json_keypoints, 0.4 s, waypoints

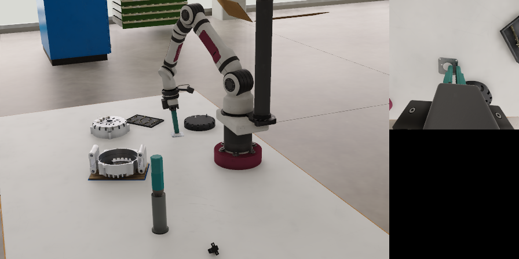R 116 -336 778, -11 2 -99, -18 -98 0, 7. Camera 748 1583 1561, -32 -87 -36, -93 36 -2
{"arm": {"points": [128.5, -339.3, 897.1, 118.1, -323.2, 777.8, 113.4, -349.7, 777.7]}}

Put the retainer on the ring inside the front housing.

{"arm": {"points": [129.6, -339.0, 919.8, 118.7, -326.5, 800.6, 115.1, -346.2, 800.5]}}
